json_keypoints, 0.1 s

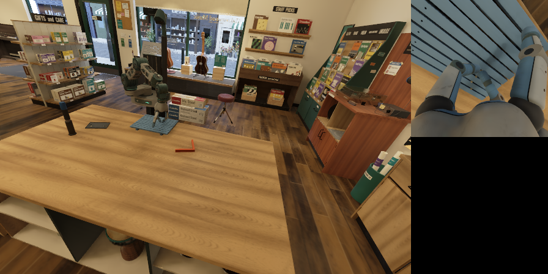R 437 367 66, -1 -5 -100, 8 100 -5, 2, tips 0 -11 157, 108 0 150, 0 11 156, -112 0 147. Base. Camera 1580 959 695, -84 -16 -51, -24 96 10
{"arm": {"points": [438.1, 372.3, 186.3, 436.4, 355.4, 67.0, 438.3, 377.7, 65.9], "thumb": [0.0, -10.7, 156.5], "index": [108.3, 0.0, 149.9], "middle": [0.0, 10.7, 156.5], "ring": [-112.2, 0.0, 147.4]}, "base": [0.0, 0.0, 0.000]}

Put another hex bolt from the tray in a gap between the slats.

{"arm": {"points": [449.0, 364.7, 187.6, 448.6, 353.5, 67.7, 448.6, 373.5, 67.5], "thumb": [0.0, -8.2, 155.3], "index": [104.5, 0.0, 152.1], "middle": [0.0, 5.8, 153.4], "ring": [-105.0, 0.0, 152.5]}}
